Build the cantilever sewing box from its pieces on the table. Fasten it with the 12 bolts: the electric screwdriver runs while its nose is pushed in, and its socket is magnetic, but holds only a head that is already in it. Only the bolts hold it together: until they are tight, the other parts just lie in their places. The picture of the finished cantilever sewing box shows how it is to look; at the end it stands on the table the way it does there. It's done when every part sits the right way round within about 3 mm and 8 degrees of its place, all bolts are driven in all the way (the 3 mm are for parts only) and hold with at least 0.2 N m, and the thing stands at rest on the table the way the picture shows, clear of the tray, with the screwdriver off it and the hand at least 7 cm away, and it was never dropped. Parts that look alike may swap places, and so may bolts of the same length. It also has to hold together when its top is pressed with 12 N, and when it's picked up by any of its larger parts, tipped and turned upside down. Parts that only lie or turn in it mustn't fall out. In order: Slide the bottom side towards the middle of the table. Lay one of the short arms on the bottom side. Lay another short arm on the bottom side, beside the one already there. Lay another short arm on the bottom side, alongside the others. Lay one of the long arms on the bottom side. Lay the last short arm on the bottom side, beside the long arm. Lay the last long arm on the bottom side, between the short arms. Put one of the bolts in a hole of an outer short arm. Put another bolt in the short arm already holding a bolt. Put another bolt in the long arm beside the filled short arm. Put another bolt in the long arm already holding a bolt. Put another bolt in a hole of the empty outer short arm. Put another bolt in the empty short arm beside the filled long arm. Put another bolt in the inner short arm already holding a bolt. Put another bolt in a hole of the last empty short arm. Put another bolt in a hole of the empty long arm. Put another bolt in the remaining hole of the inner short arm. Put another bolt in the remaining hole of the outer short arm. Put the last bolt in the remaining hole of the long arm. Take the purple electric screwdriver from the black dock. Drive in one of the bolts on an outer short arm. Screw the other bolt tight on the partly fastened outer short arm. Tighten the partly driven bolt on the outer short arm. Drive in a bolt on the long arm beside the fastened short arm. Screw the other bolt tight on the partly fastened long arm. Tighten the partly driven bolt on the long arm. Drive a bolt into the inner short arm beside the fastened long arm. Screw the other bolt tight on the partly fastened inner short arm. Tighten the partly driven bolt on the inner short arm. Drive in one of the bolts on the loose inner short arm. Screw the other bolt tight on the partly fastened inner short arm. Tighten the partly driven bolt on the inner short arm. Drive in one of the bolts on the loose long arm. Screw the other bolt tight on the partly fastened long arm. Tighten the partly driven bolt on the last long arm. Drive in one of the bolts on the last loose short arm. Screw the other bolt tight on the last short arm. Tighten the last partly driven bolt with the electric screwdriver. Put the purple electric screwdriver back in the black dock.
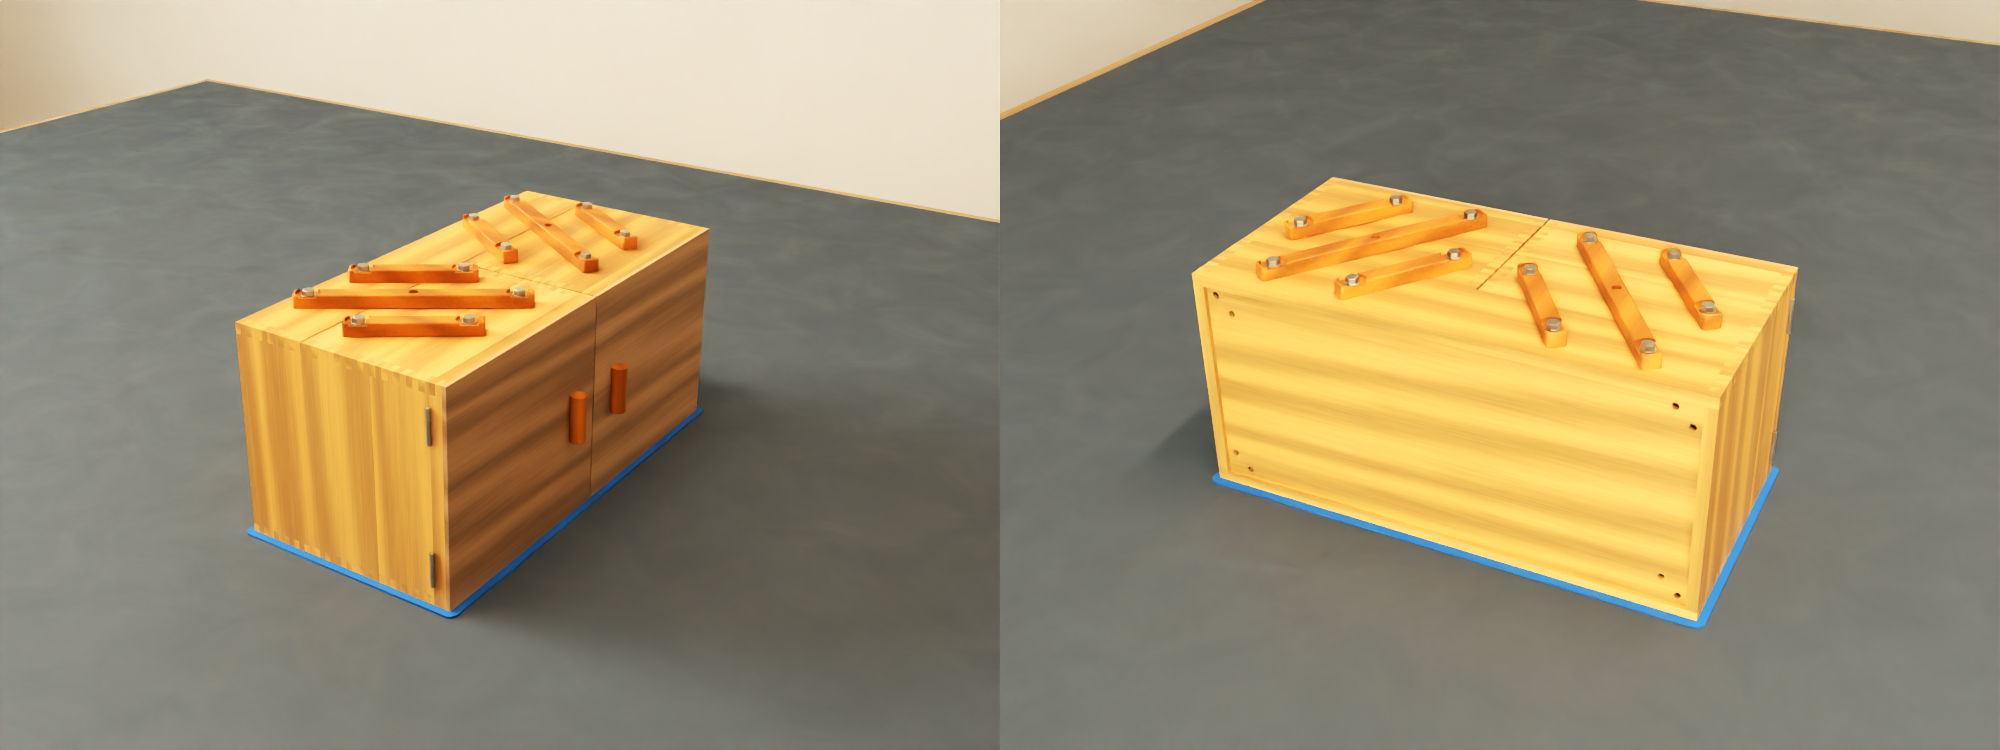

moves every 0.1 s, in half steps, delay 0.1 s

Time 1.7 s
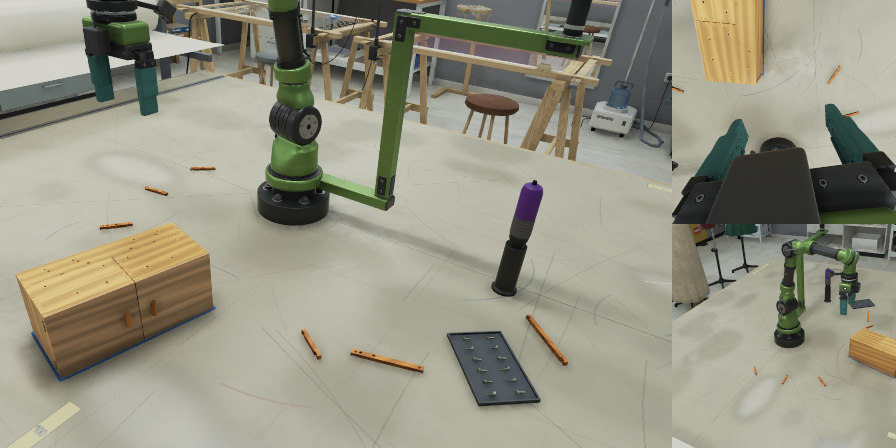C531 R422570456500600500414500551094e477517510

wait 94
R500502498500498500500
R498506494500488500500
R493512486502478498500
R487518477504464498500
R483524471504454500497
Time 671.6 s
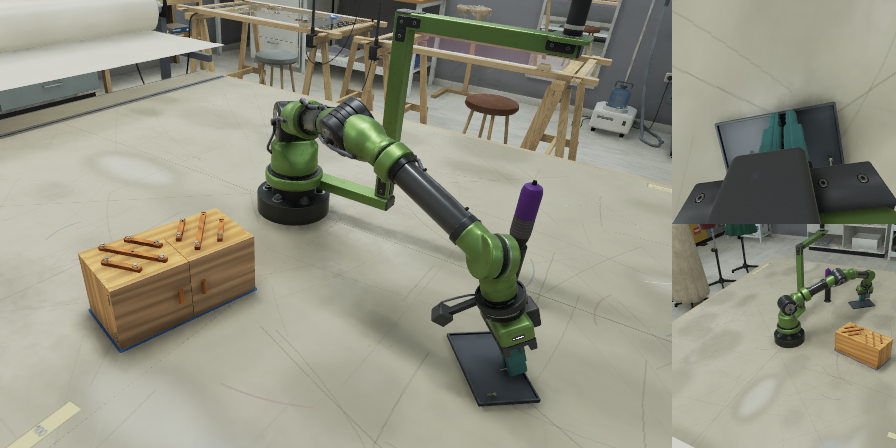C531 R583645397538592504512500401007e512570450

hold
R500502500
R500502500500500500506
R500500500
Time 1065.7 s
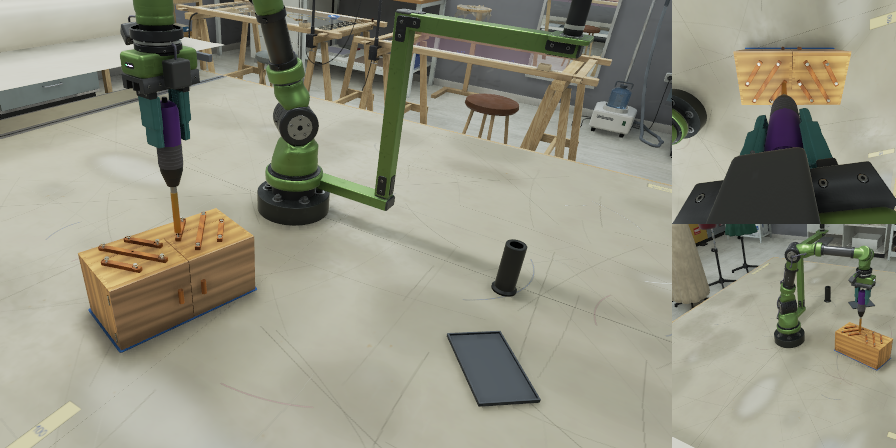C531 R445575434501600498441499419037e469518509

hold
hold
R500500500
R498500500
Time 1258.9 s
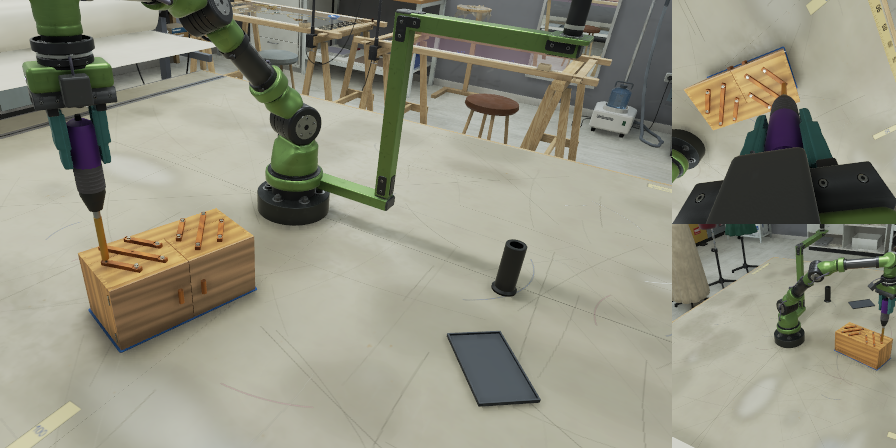C531 R422576413501600497417500444037e449535486

R498506498
R498508500
hold
R498506500
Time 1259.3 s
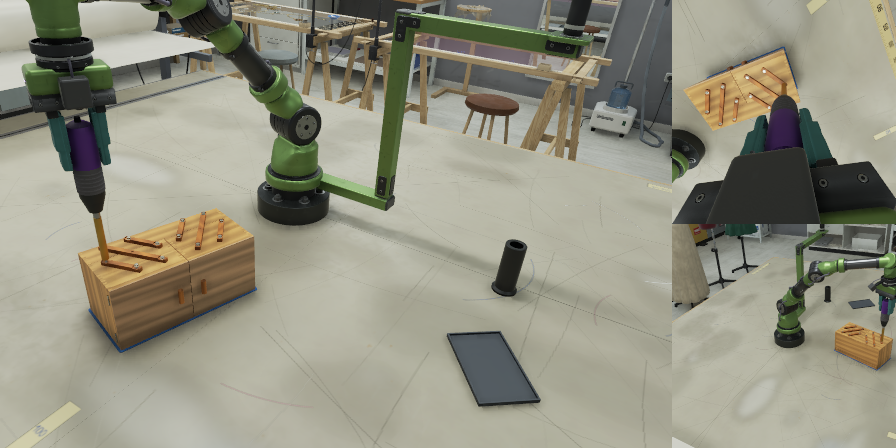C531 R422577413502600498417500444037e449535485

hold
R498508498
R498508500
hold
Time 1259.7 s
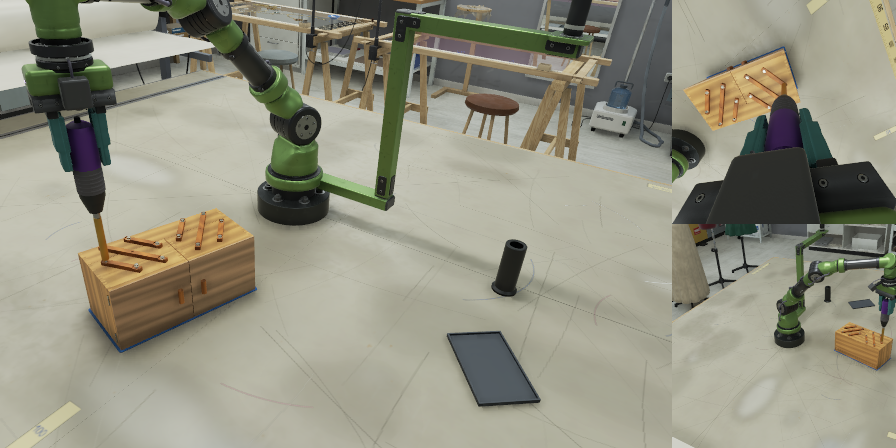C531 R422577413502600498417500444037e448535485

hold
R500508502
hold
R500506500
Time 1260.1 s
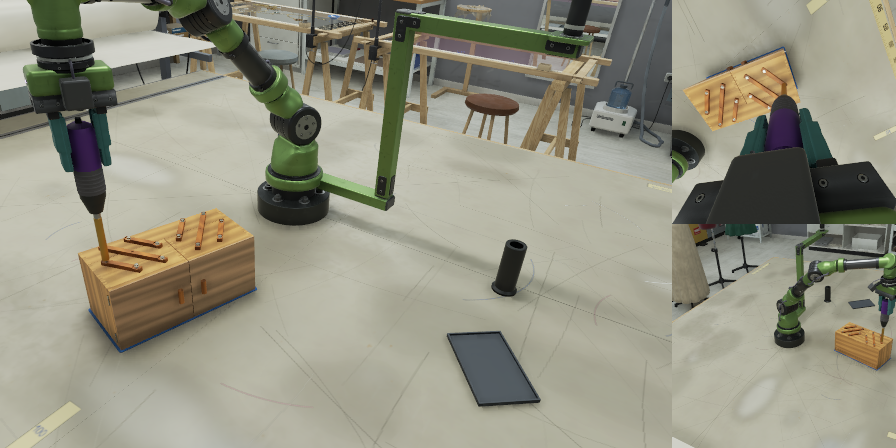C531 R422577413501600497417500444037e449535486

hold
hold
R498508500
R498510500
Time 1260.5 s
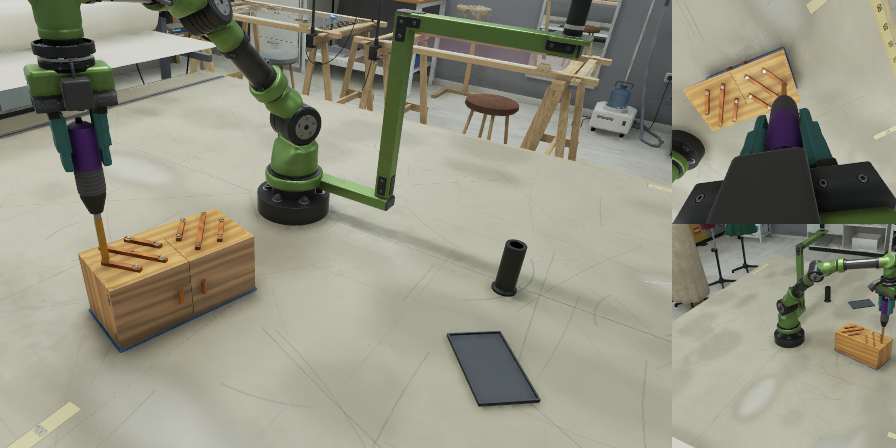C531 R422577413501600498417500444037e449535486

hold
R500508498
hold
R498508500
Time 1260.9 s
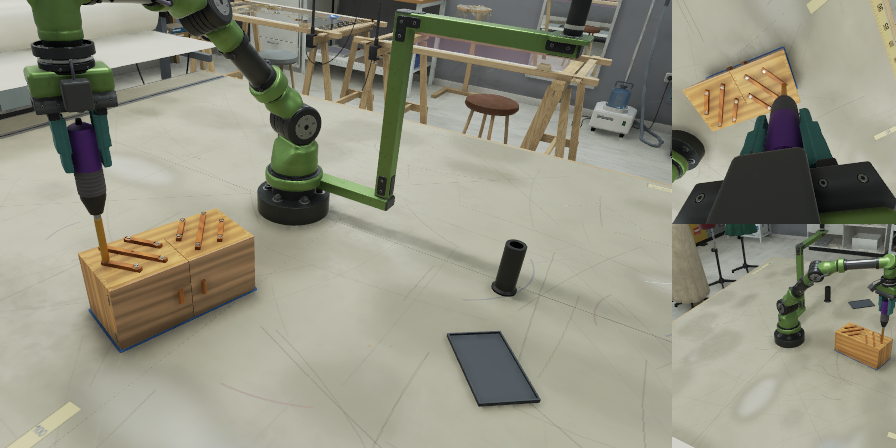C531 R423577413501600498417500444037e449535486

R498508500
hold
hold
hold
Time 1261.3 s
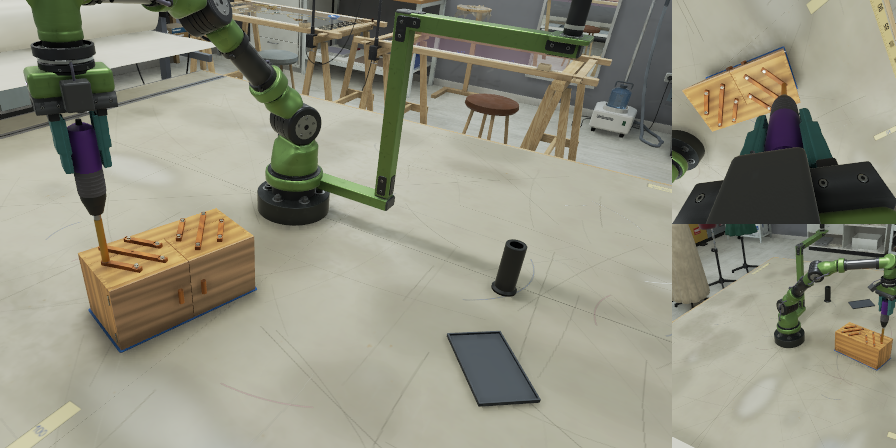C531 R422578413501600498417500444037e449535486

R500508500
hold
hold
R500508500
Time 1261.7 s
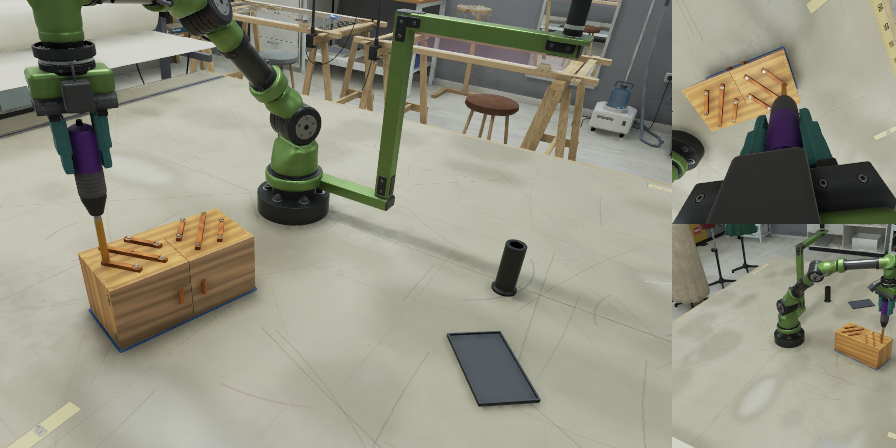C531 R423578413501600498417500444037e449535486

hold
R498508500
hold
R498510500
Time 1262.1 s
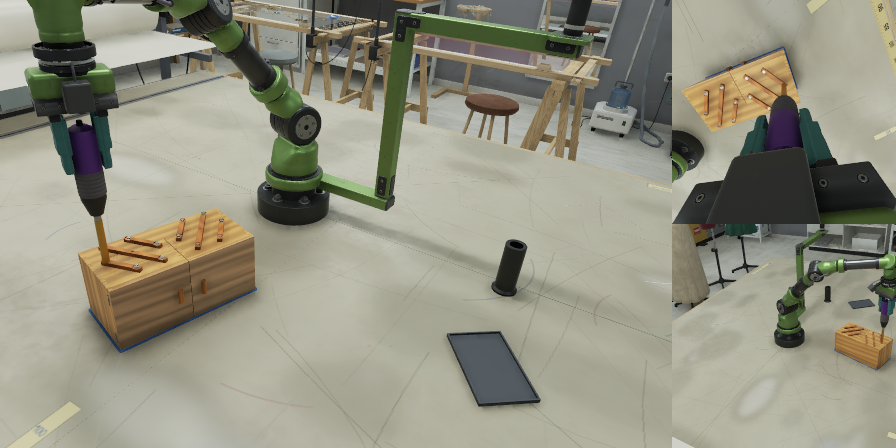C531 R423578413501600498417500444037e449534486

hold
R500510500
hold
hold
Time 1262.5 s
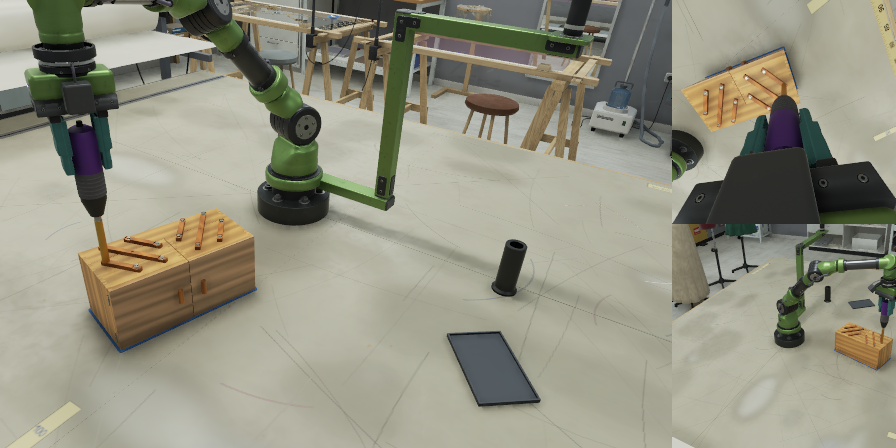C531 R423578413501600498417499444037e448535486

R498510500
hold
hold
hold
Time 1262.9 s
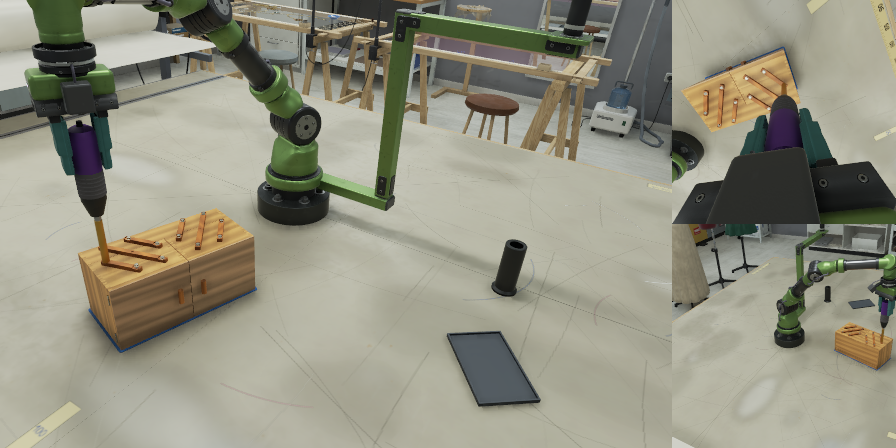C531 R423578413501600498417500444037e448534486

hold
hold
hold
hold
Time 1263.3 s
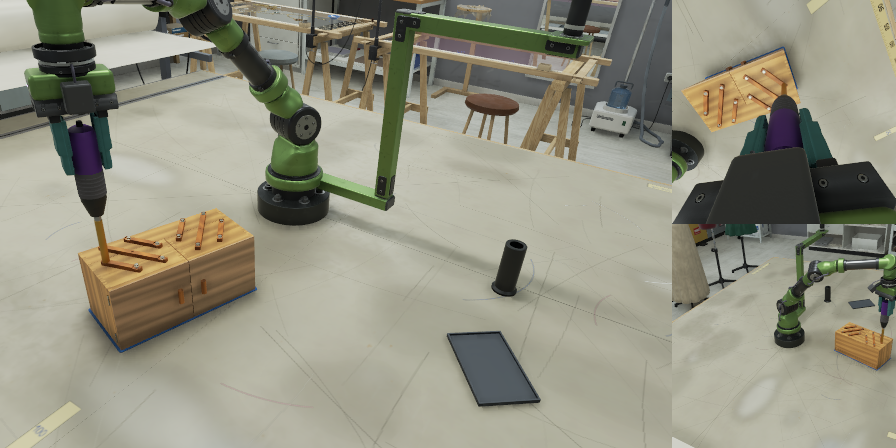C531 R422578413501600498417500444037e448534486

hold
hold
R498502500
R498490500
R502480500
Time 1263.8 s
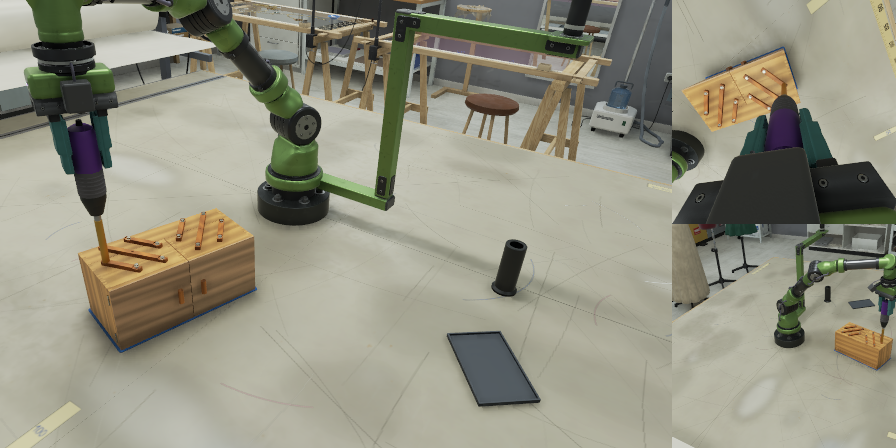C531 R422577413501600498417500444037e449535486

R506472498
R532472490
R559486481
R565494479
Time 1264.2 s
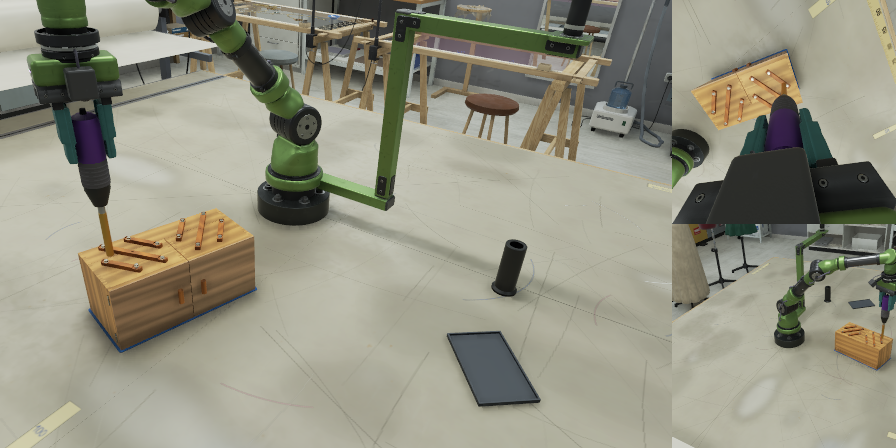C531 R427573412501600498417500444037e450534484

R551496483
R532496490
hold
hold
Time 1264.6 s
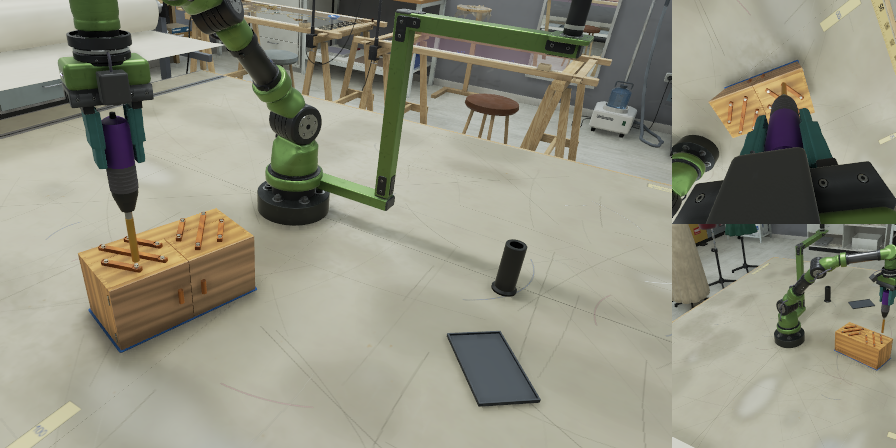C531 R436573409501600498417500444037e454533483

hold
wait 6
R500498502
R496500506e492500506
R494502508
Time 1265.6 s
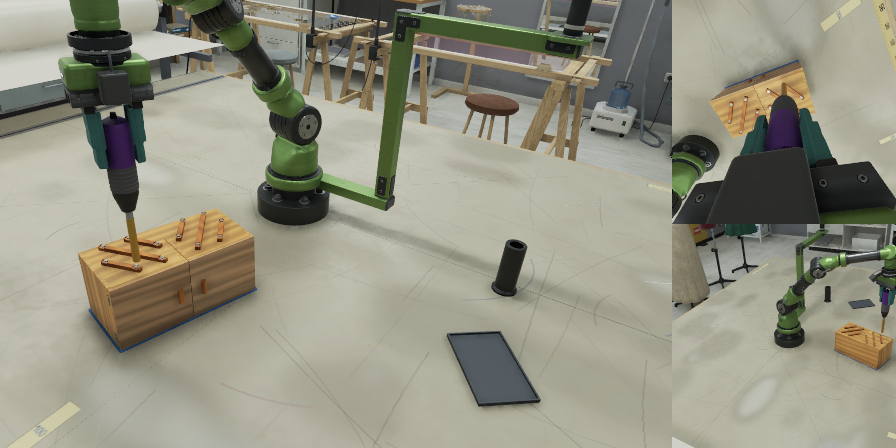C531 R436573409501600498417500444037e454533483

R494502508
R496502506
R496504504
R498506502
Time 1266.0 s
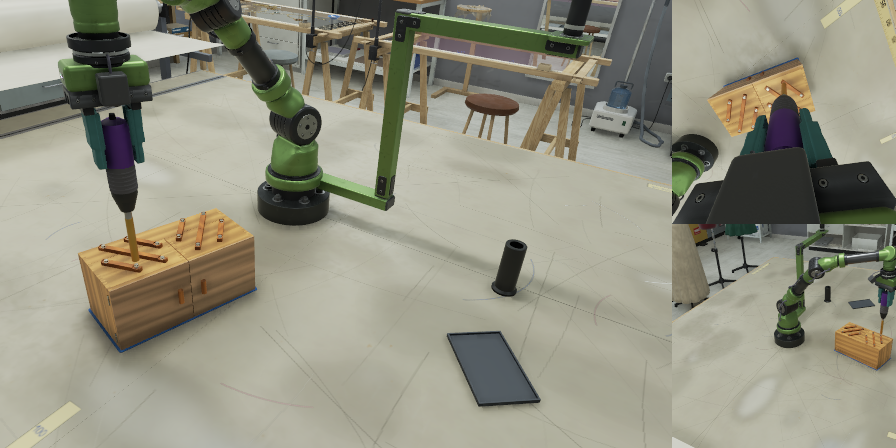C531 R435574410501600498417500444037e453532485

R500506502
R500504500
R500502500
R502502500
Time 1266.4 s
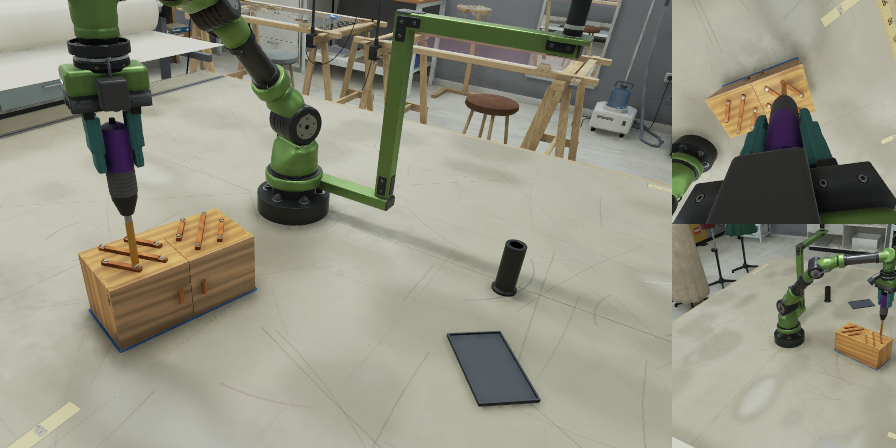C531 R435576411501600498417500444037e453532486

R502504500
R500504500
R500506500
R500508500
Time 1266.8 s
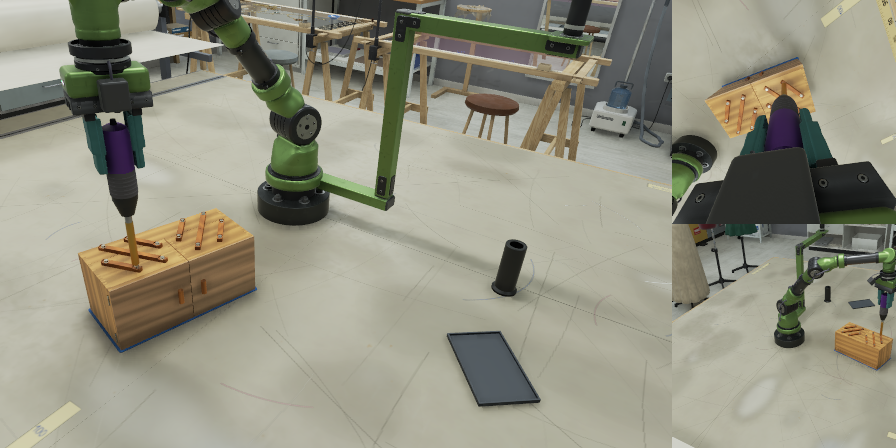C531 R435576411501600498417500444037e453532486

R500510500
R500510500
R500512500
hold
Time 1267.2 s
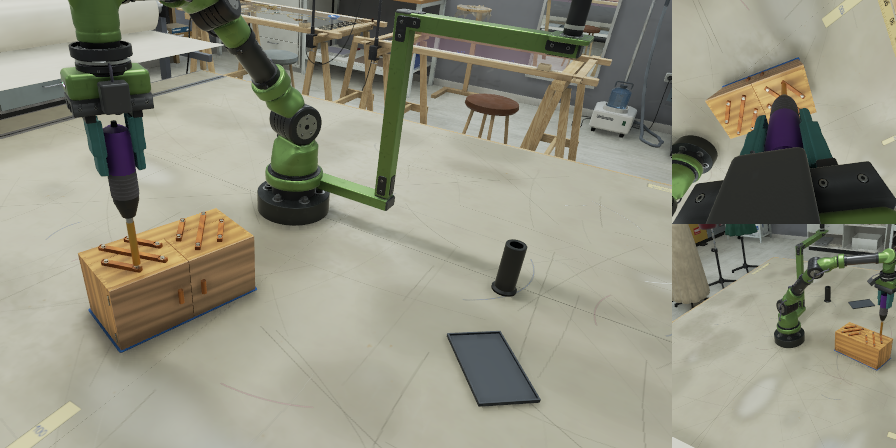C531 R435577411501600497417500444037e453532486

R498510500
R498506500
R498508500
hold
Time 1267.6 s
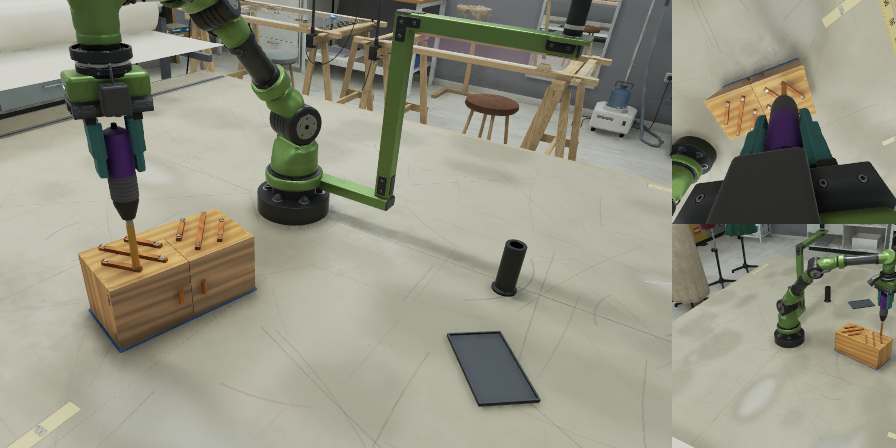C531 R435577411501600498417500444037e452532486

hold
hold
hold
R498508500
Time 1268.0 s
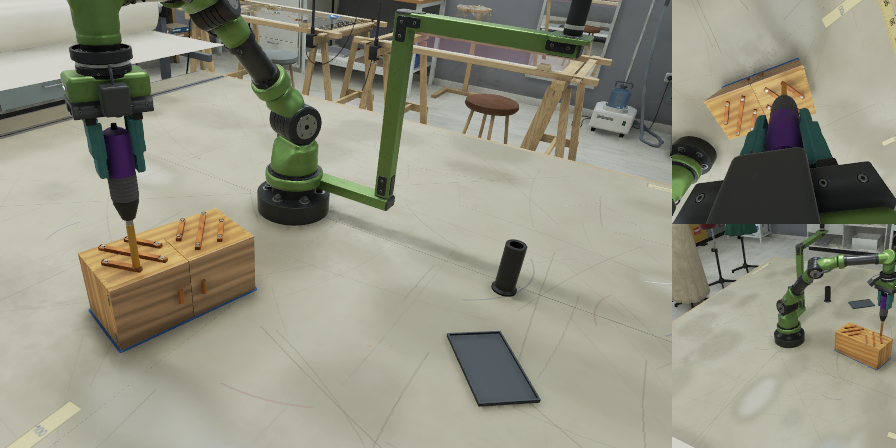C531 R435577411501600498417500444037e452532486

hold
R500508500
hold
R500508498
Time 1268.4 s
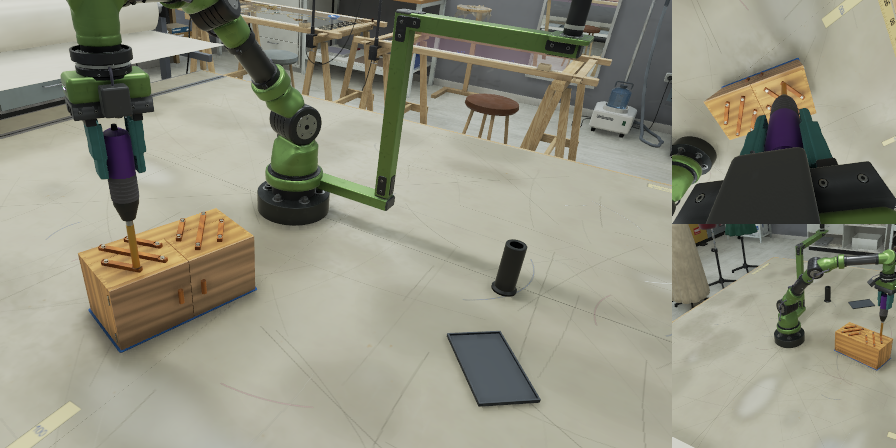C531 R435578411501600498417500444037e452532486

R498508498
R498510500
R500510500500500500500
hold
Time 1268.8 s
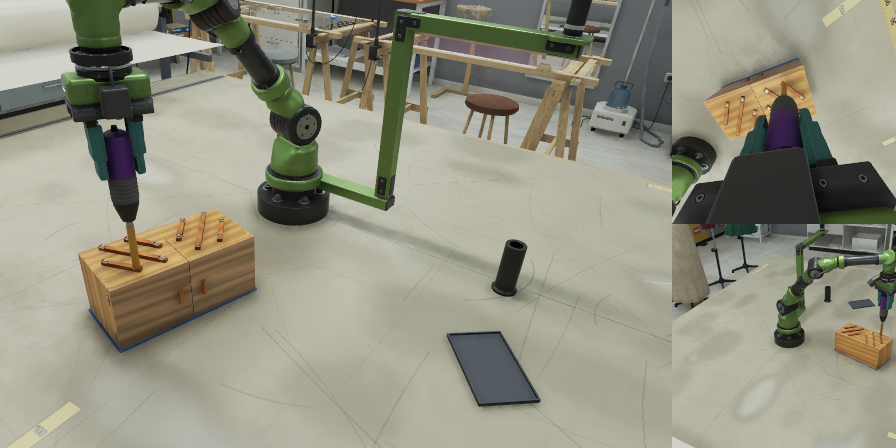C531 R435578411501600498417500444037e452532486

hold
R498508500
R498510500
hold
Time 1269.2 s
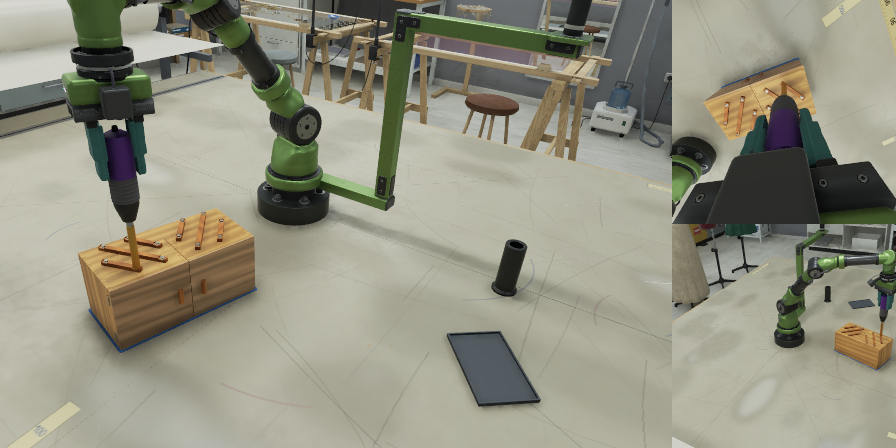C531 R435578410501600498417500444037e452532486

hold
hold
hold
hold
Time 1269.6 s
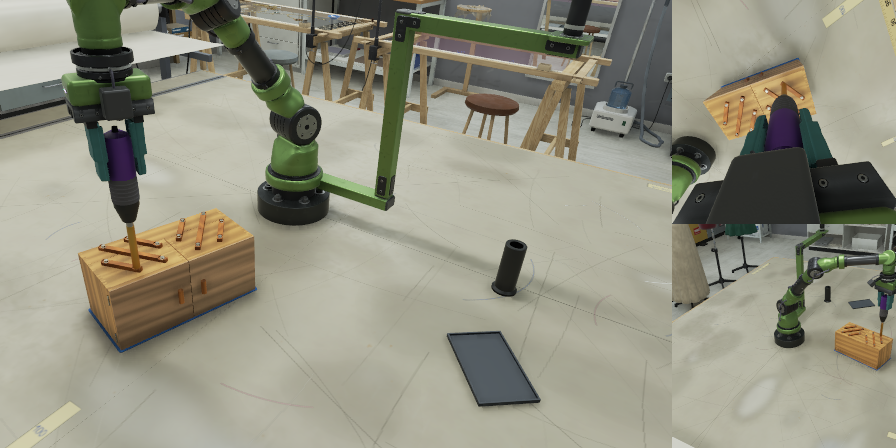C531 R435578410501600498417500444037e452532486

hold
hold
hold
hold
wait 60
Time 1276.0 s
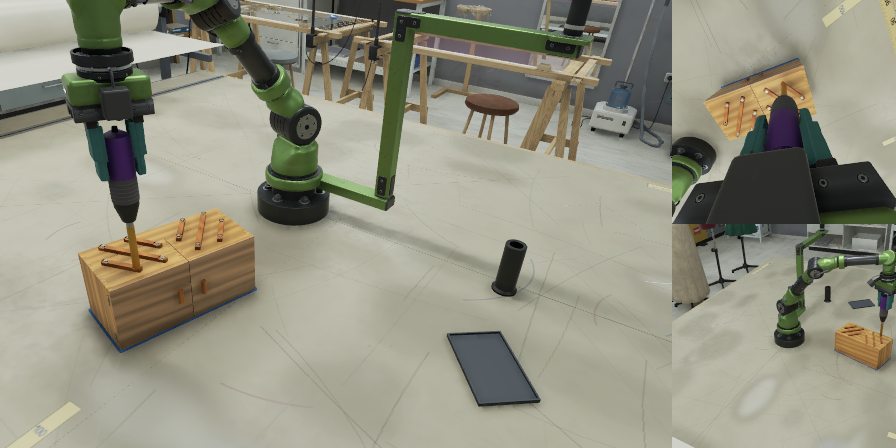C531 R435578410501600498417500444037e452532486

hold
hold
hold
hold
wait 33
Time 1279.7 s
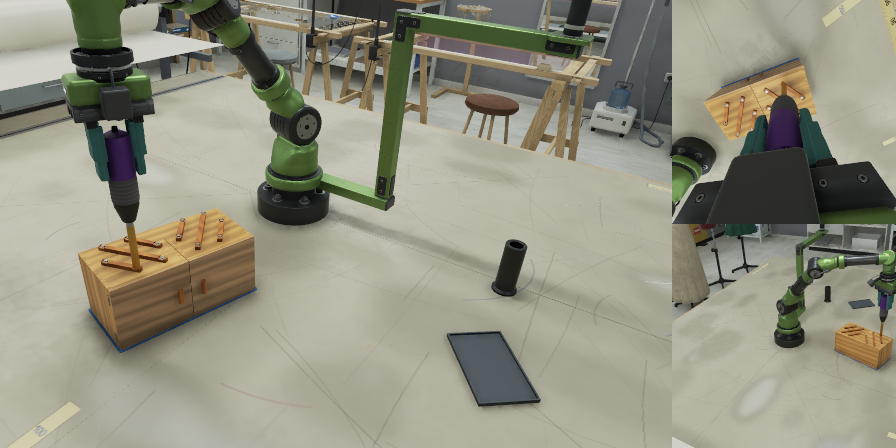C531 R435578410501600498417500444037e452532486

hold
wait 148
R498500500
R498488500
R500478500
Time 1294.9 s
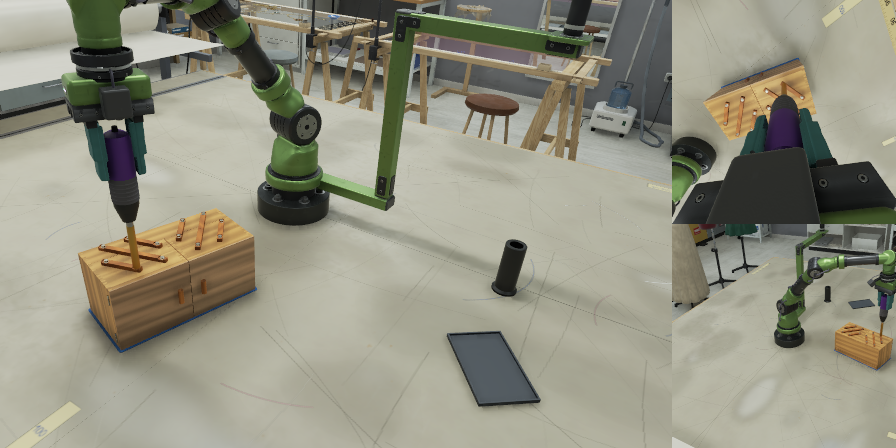C531 R435578410501600498417500444037e452532486

R508470502500496500500
R534474504500488500500
R560488507500480500500
R581494508500474500500
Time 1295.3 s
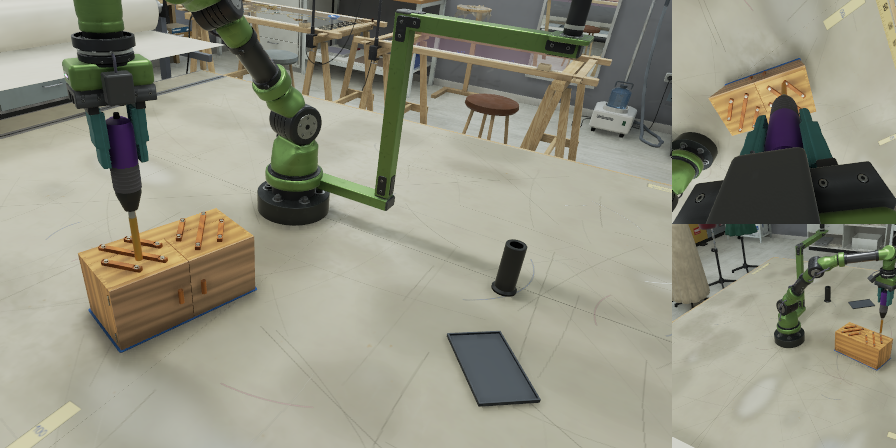C531 R438573411501600498419500441037e454531486

R586496508500472500500
R590496507500470500500e521482519
R593494509500470498500
R593494511500470498500
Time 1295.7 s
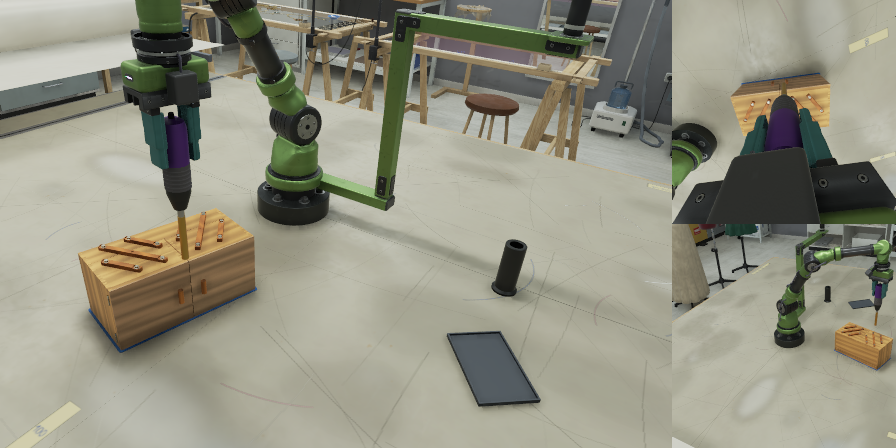C531 R456573412501600498433500426037e460527490

R595494513500470498500
R591496511498470498500
R587496512498470498500
R585498514500470500500
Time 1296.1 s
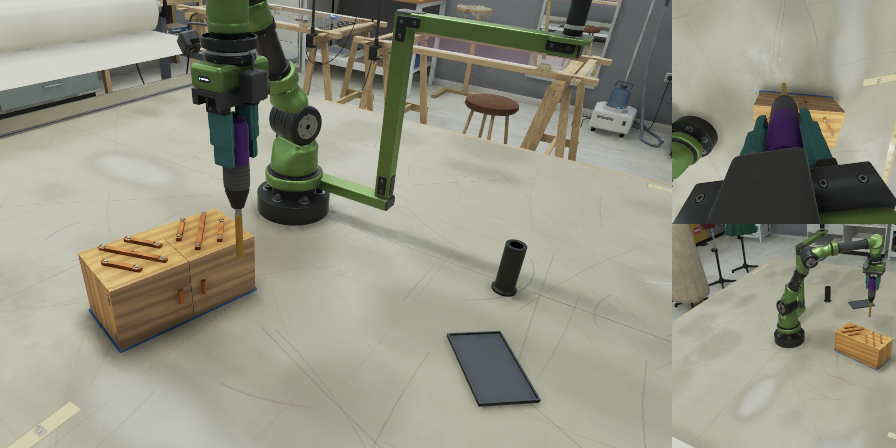C531 R476572415503600498451500413037e465524492

R587498514500468500500
R585498514500468498500
R585496514500468498500
R583494516500468498500
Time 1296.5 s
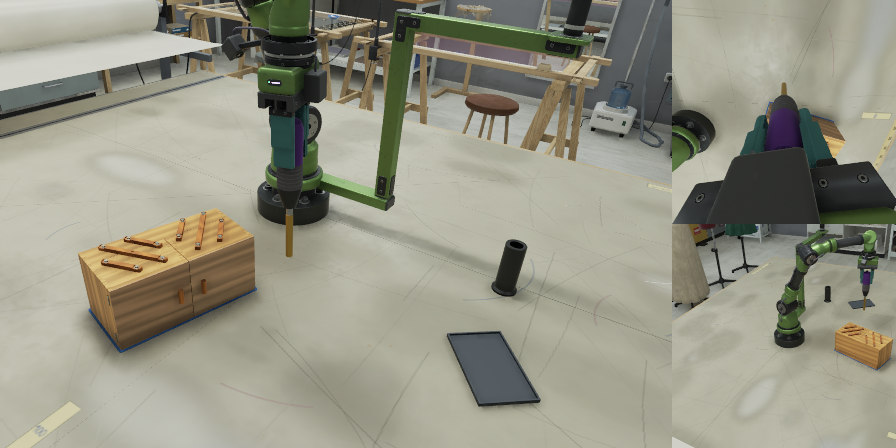C531 R494572418504600499473500404037e470523492

R581494516500468498500e511504485
R583494518500468498500
R587496518500468498500
R585496516500468496500
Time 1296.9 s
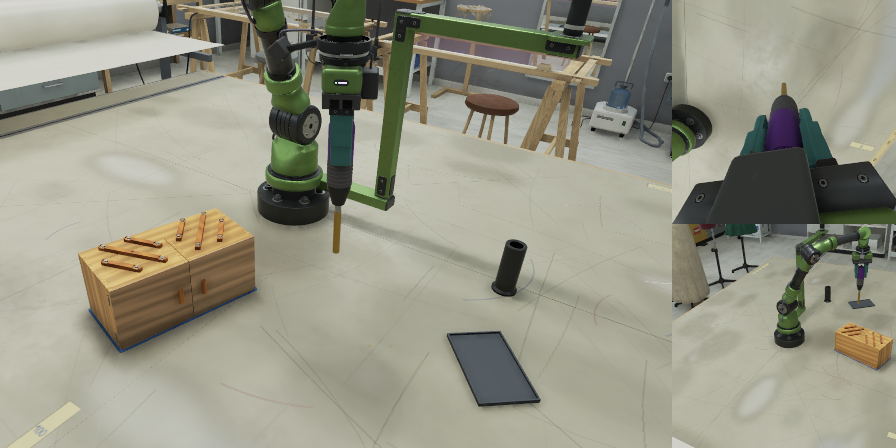C531 R512572421505600500496500400037e473523489

R581496512500470496500
R579496514502470496500
R577496516502470494500
R575496518502470492500
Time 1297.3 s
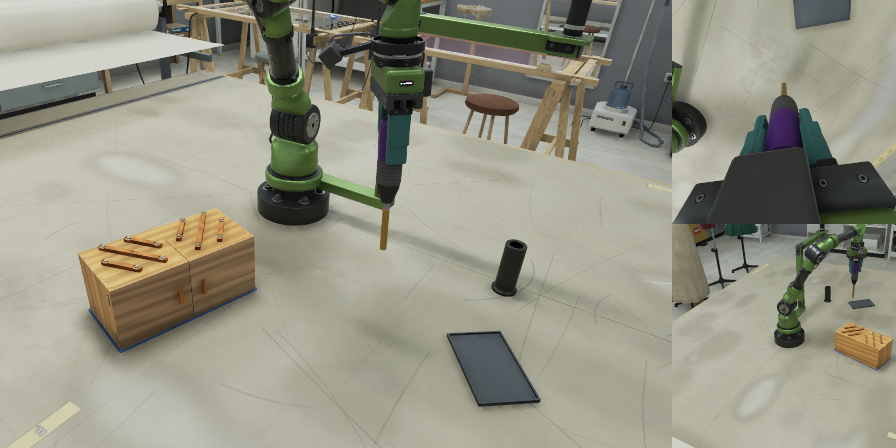C531 R530571425507600501519500402037e478525483

R575494518502470492500
R577494520502470492500
R577496520504472492500
R575498518504472492500
